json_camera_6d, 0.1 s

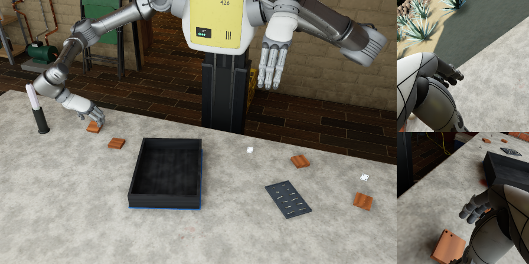R -449 -58 1422, 9 58 81, 96 18 -23, 74, tips 11 6 134, 25 96 136, 6 96 136, -11 96 131. L 182 -155 873, 0 81 59, 32 -56 76, 104, tips 9 10 133, 25 -112 135, 6 -113 135, -11 -113 131. Base. Camera 863, 0 -81 -59
{"right": {"position": [-0.449, -0.058, 1.422], "rotation": [0.279, -0.791, 0.544, 0.956, 0.179, -0.231], "gripper": 0.074, "thumb": [0.011, 0.006, 0.134], "index": [0.025, 0.096, 0.136], "middle": [0.006, 0.096, 0.136], "ring": [-0.011, 0.096, 0.131]}, "left": {"position": [0.182, -0.155, 0.873], "rotation": [-0.949, -0.187, 0.255, 0.316, -0.562, 0.764], "gripper": 0.104, "thumb": [0.009, 0.010, 0.133], "index": [0.025, -0.112, 0.135], "middle": [0.006, -0.113, 0.135], "ring": [-0.011, -0.113, 0.131]}, "base": [0.000, 0.000, 0.000]}

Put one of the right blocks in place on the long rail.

{"right": {"position": [-0.450, -0.056, 1.424], "rotation": [0.280, -0.791, 0.544, 0.956, 0.179, -0.232], "gripper": 0.074, "thumb": [0.011, 0.006, 0.134], "index": [0.025, 0.096, 0.136], "middle": [0.006, 0.096, 0.136], "ring": [-0.011, 0.096, 0.131]}, "left": {"position": [0.182, -0.155, 0.873], "rotation": [-0.949, -0.188, 0.254, 0.316, -0.562, 0.764], "gripper": 0.104, "thumb": [0.009, 0.010, 0.133], "index": [0.025, -0.112, 0.135], "middle": [0.006, -0.113, 0.135], "ring": [-0.011, -0.113, 0.131]}, "base": [0.000, 0.000, 0.000]}
